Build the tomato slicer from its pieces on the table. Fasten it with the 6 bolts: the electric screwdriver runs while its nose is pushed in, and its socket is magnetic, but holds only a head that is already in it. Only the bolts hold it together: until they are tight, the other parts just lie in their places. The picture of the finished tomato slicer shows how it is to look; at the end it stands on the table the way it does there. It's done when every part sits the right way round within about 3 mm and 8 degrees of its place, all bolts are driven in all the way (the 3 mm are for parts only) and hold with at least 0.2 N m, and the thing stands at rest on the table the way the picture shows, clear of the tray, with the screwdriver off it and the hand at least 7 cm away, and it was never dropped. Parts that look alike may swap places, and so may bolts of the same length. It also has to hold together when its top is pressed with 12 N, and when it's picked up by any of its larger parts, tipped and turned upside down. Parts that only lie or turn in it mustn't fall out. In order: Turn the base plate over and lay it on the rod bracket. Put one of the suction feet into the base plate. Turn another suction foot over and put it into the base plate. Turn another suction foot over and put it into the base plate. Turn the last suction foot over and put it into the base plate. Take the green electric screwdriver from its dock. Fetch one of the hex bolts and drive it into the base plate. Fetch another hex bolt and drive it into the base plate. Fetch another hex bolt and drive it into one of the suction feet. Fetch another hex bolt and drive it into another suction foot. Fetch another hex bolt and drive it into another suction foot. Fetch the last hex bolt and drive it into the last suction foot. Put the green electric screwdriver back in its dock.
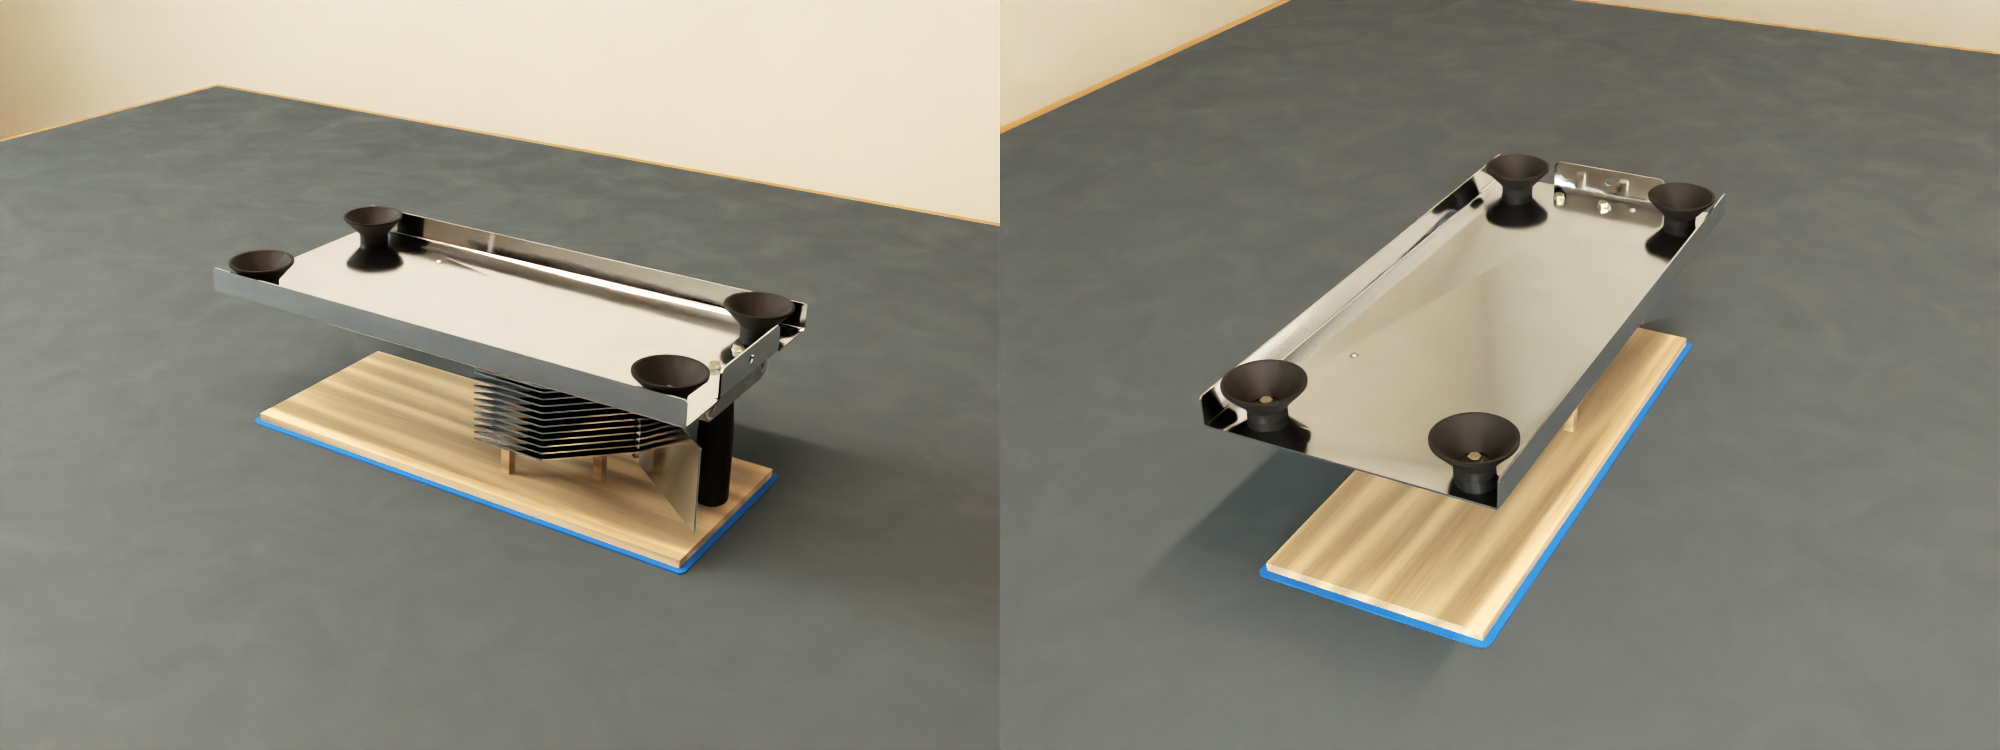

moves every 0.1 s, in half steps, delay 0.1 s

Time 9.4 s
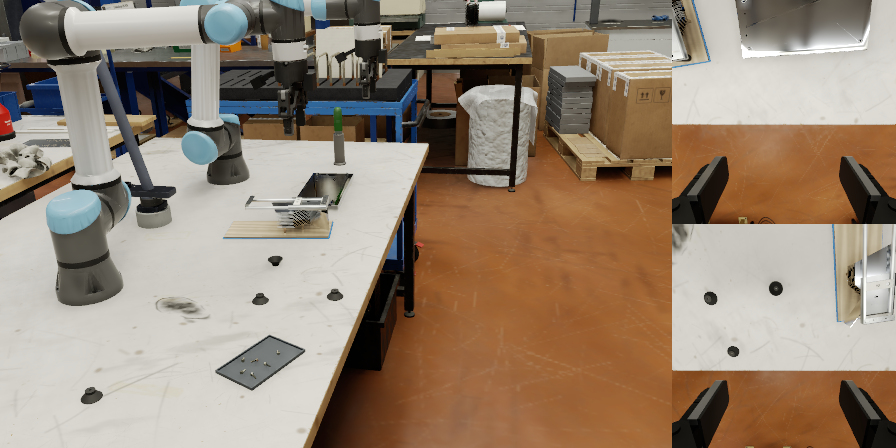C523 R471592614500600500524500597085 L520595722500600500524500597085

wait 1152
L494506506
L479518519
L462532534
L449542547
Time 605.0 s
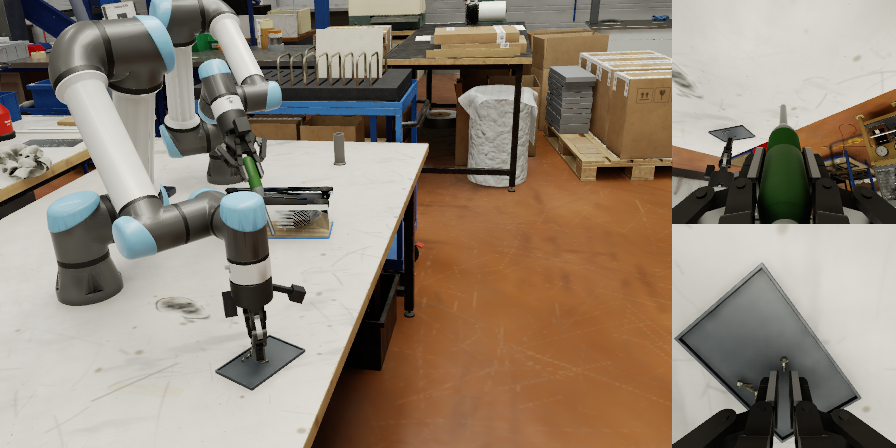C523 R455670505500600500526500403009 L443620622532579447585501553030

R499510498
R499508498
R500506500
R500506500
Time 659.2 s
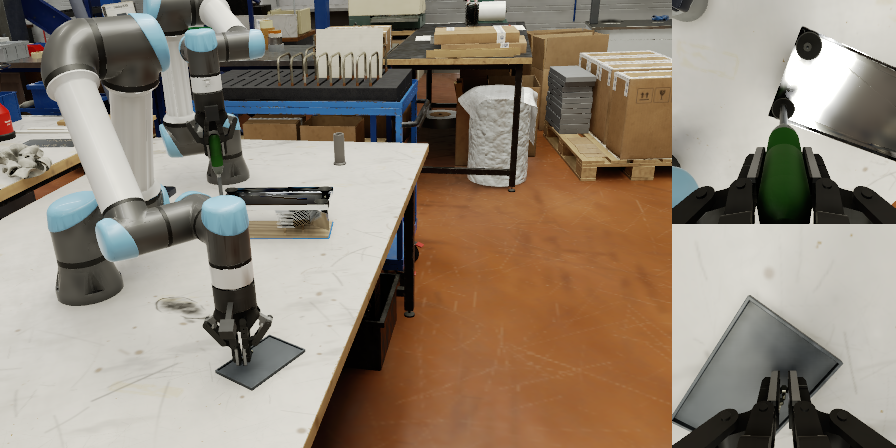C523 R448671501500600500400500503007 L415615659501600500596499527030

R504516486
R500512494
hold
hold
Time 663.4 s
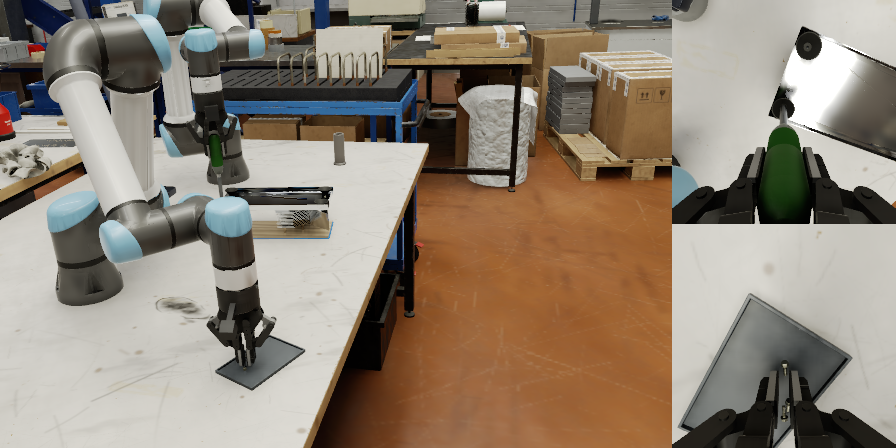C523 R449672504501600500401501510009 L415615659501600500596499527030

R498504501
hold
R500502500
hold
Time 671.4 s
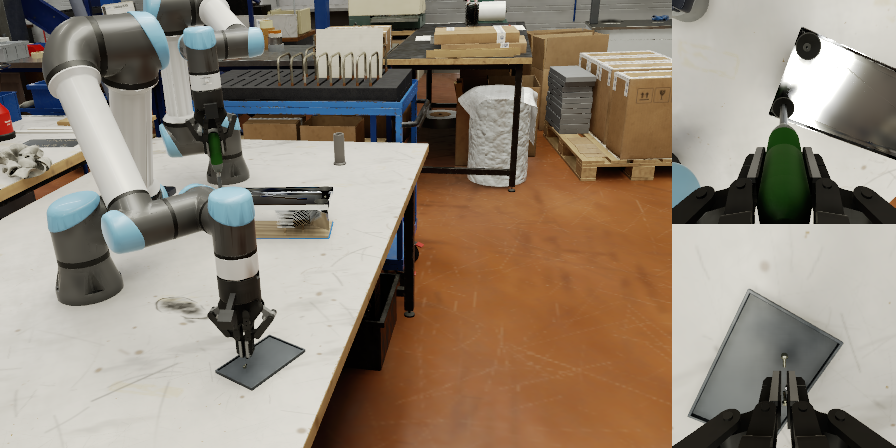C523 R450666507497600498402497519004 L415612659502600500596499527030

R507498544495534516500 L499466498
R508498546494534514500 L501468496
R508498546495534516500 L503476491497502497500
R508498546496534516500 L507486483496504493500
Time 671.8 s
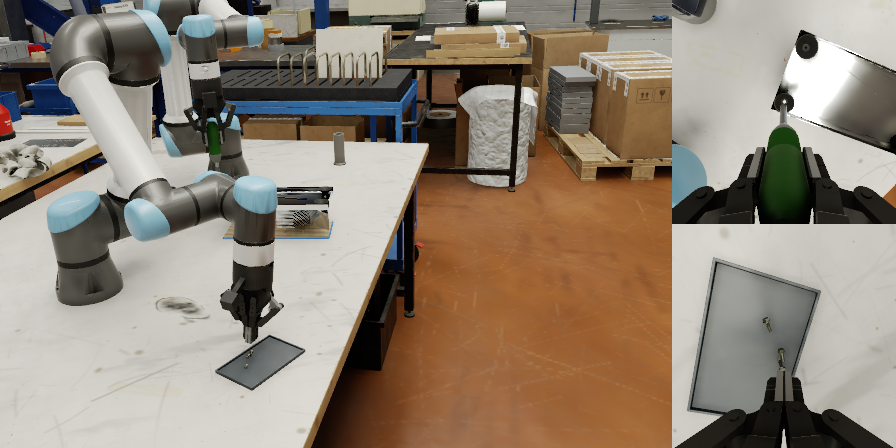C523 R451666515486599496409489540000 L415606658501600499596499527030

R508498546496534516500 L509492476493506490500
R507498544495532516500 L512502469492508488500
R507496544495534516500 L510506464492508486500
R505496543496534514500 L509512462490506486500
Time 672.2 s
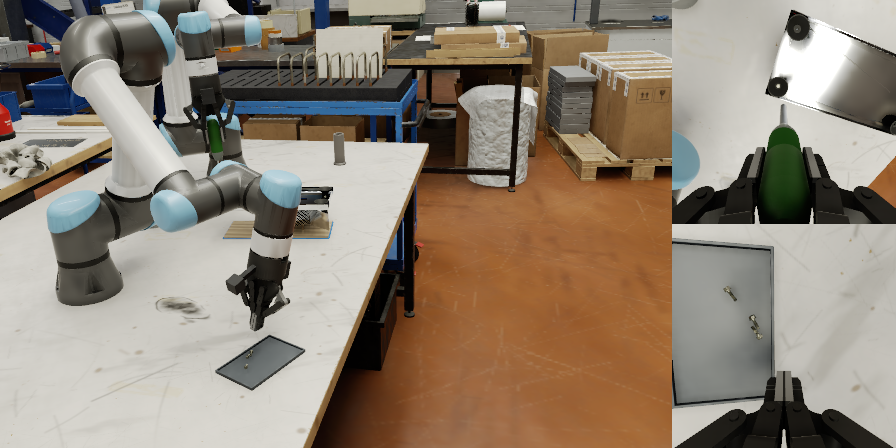C523 R452665525474597497424481563000 L417605653508600495597493523030

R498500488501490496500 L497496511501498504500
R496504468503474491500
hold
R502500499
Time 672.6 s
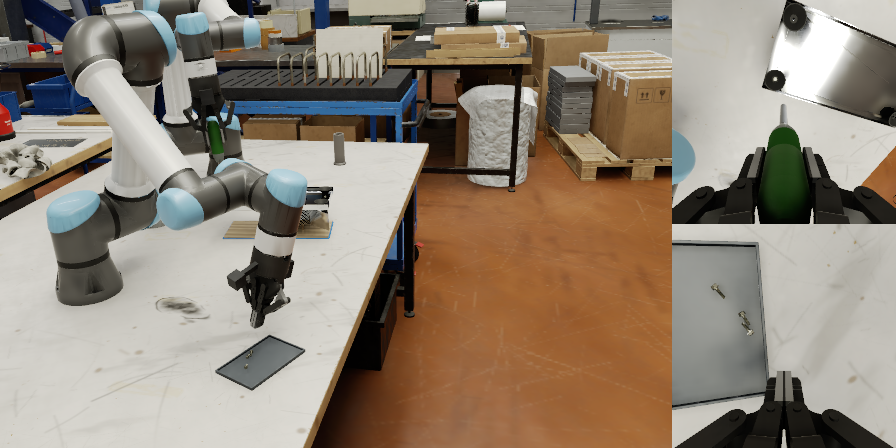C523 R452665526473596497426481564000 L417605652509599493597493523030

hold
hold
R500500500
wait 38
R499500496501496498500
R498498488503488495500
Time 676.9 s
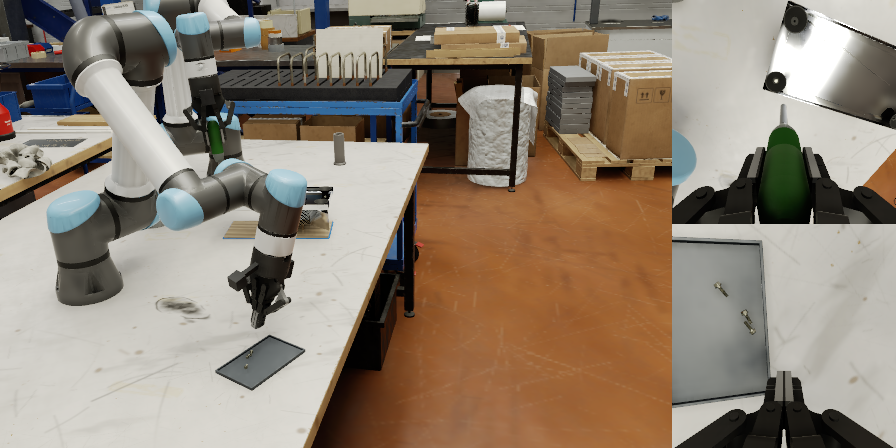C523 R453665526473596497425481564000 L417605652509599494597493523030

R497498478504482493514
R496498472503476491506
R493498469505472488507
R494498466504470486500
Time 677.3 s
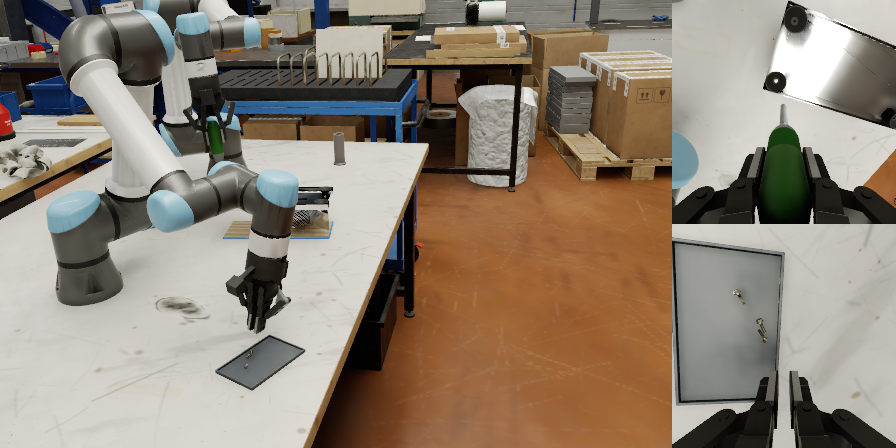C523 R452665522478598496417483553015 L417605653509599494597493523030

R493500462504468486500
R494500466505470488500
R496498466507470488504
R496496466507470488500
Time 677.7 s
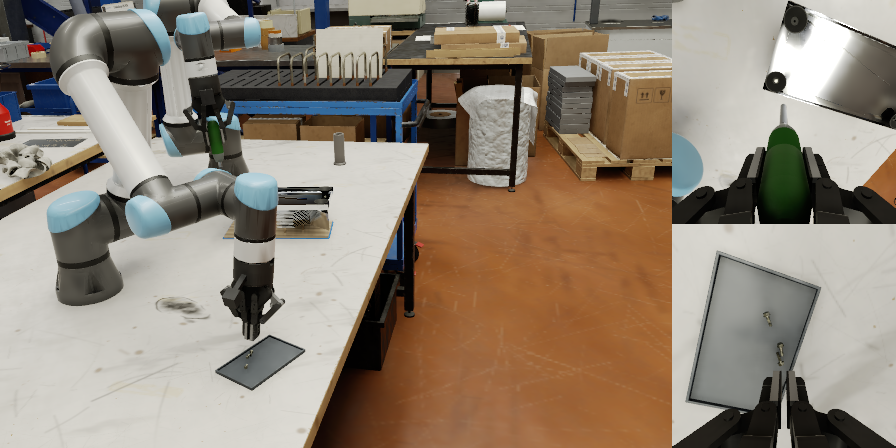C523 R450665513490599497405491529006 L417605653509599494597493523030

R494498466505472488503
R493504471503474489500
R495514476503480491500
R498528486503488495500
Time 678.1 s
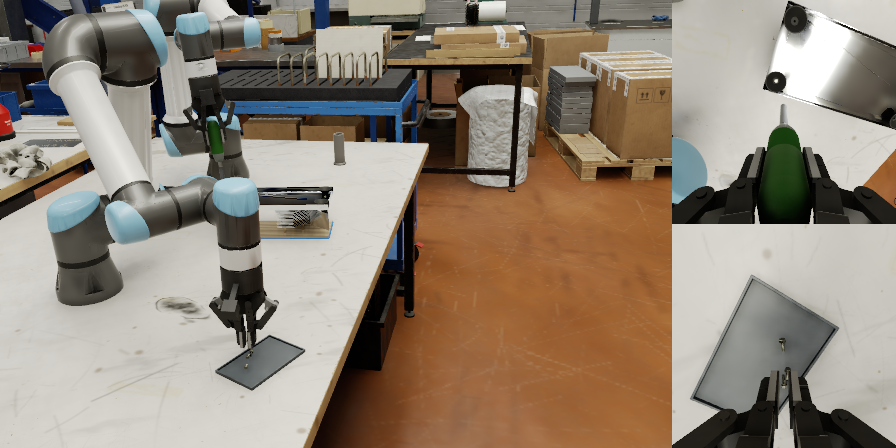C523 R449665506499600499400499509008 L417605653509599494597493523030

R500528494
hold
hold
hold
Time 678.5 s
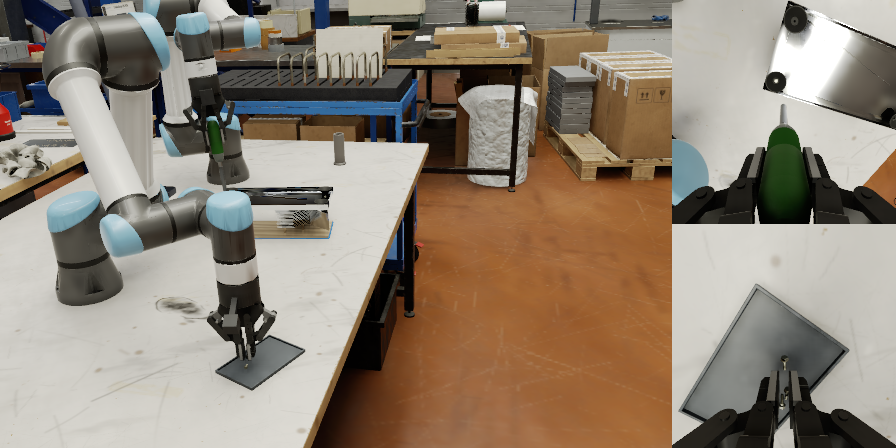C523 R449669505500600500400500505008 L417605652509599494597493523030

R500500500
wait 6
R500506500
R498514501
R499514502
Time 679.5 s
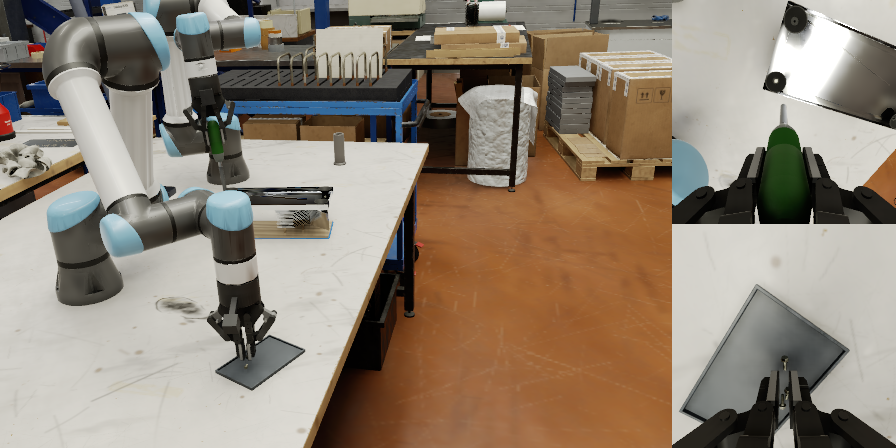C523 R449670505500600500400500505008 L417605653509599494597493523030

R500510500
R500508500
R500508500
hold
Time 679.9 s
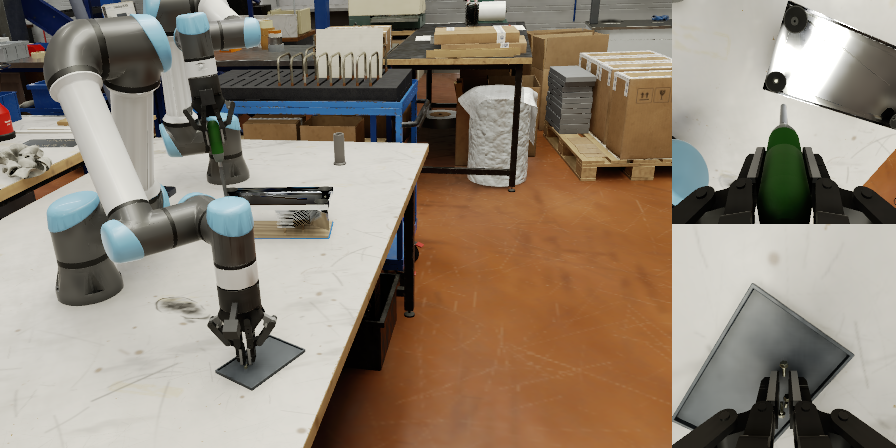C523 R449672505500600500400500505008 L417605652509599494597493523030

R500502500
hold
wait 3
R500500500500500500492
hold
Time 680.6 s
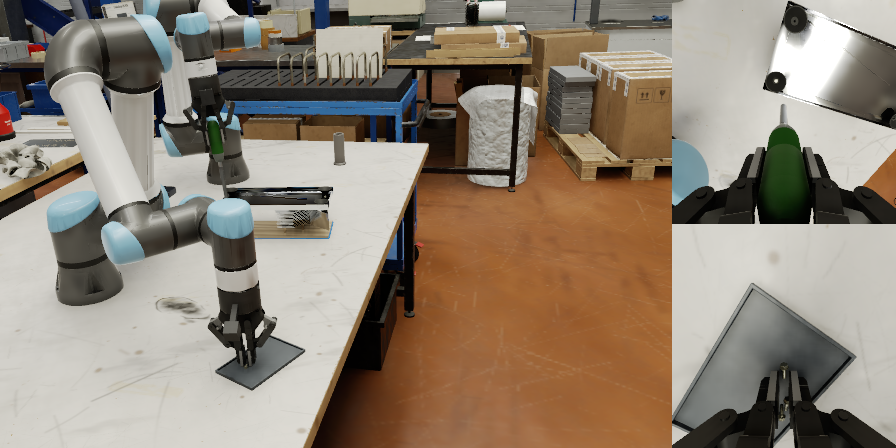C523 R449673505500600500400500505008 L417605652509599494597493523030

hold
hold
hold
hold
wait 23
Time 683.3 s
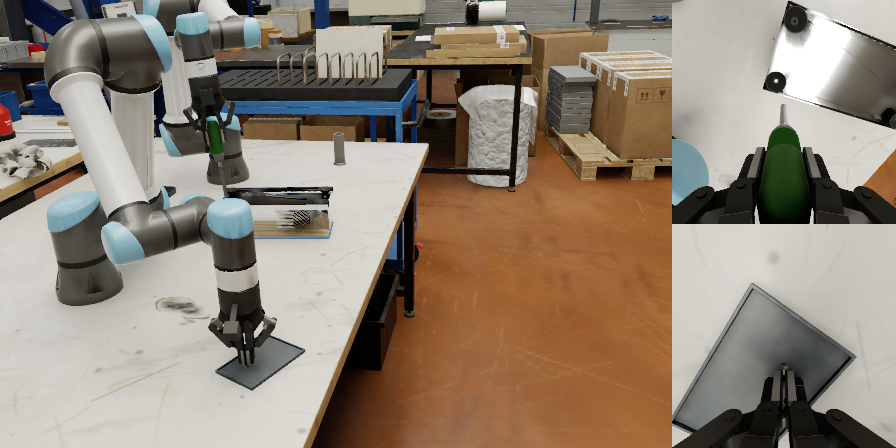C523 R449673505500600500400500505002 L417605652509599494597493523030

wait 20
R501498502
R500480506498504501500 L502500493499502498500
R502460512499510502500 L504504486496502495500
R505462524497520509500 L505506484496504493500
R507480538496528514500 L505506484496504493500
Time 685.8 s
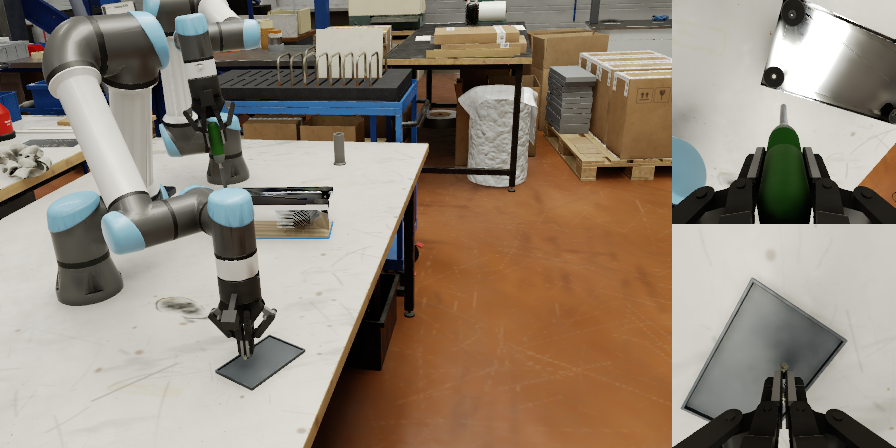C523 R449667507499600499401499511002 L418606651511599492597491522030

R509492543495532516500 L507506481496504493500
R509494543495534516500 L506508479493504492500
R507496544495534516500 L507510475493506490500
R505496544494534514500 L508510472493506490500
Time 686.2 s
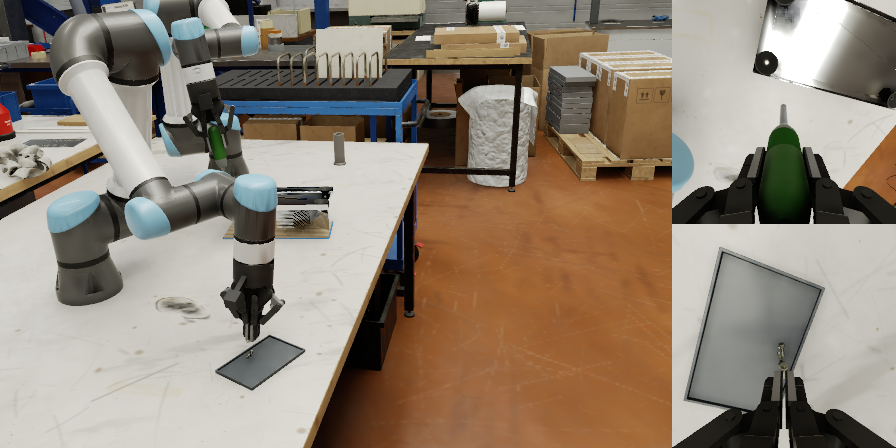C523 R451665518485599496408488538002 L419608645518598487597485518030

R506498542494534514500 L508510472493506490500
R508498541495534516500 L508512472492506488500
R506498542496534516500 L508512472492506488500
R508496541496534516500 L508512472492506488500
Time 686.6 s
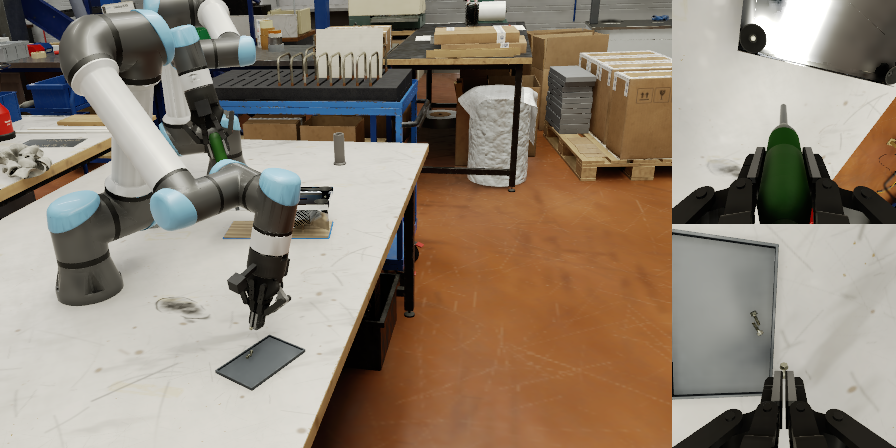C523 R453665527473596497423481561002 L421611639525595482596478515030

R509498543496536516500 L510512472492506488500
R509496543494534514500 L508512472491506490500
R507496544494534514500 L508510472491506490500
R507496544496534516500 L508510472492506488500
